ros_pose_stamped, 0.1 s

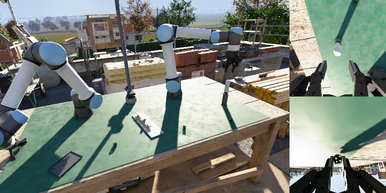R 327 -796 33, -71 -6 -70, 9 -100 -1, 19. L 411 687 299, 1 1 -100, -17 -98 -1, 51. Camera 1313 -317 676, -85 29 -43, 35 94 -5
right_pose: {position: {x: 0.3273, y: -0.7964, z: 0.0326}, orientation: {x: 0.921, y: 0.044, z: -0.387, w: 0.015}}
right_gripper: {position: 0.0193}
left_pose: {position: {x: 0.4108, y: 0.6870, z: 0.2989}, orientation: {x: -0.996, y: 0.088, z: -0.004, w: 0.006}}
left_gripper: {position: 0.0506}

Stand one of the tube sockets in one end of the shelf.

right_pose: {position: {x: 0.3274, y: -0.7965, z: 0.0488}, orientation: {x: 0.921, y: 0.044, z: -0.387, w: 0.015}}
right_gripper: {position: 0.0000}
left_pose: {position: {x: 0.4107, y: 0.6872, z: 0.2997}, orientation: {x: -0.996, y: 0.087, z: -0.004, w: 0.004}}
